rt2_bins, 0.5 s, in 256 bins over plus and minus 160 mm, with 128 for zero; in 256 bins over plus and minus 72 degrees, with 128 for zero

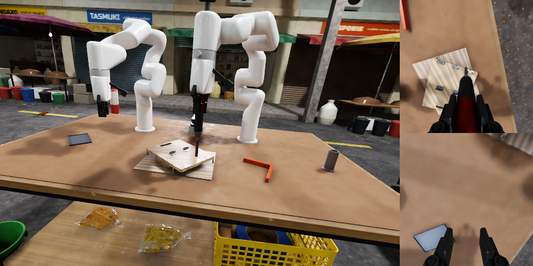R 400 -379 190, 0 0 -100, 94 34 0, 40. L 538 73 274, 2 -1 -100, 95 -32 2, 30. Camera 1171 141 391, -94 -9 -32, -12 99 7

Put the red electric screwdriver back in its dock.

0 128 128 128 128 128 128 140 100 213 154 128 128 130 211
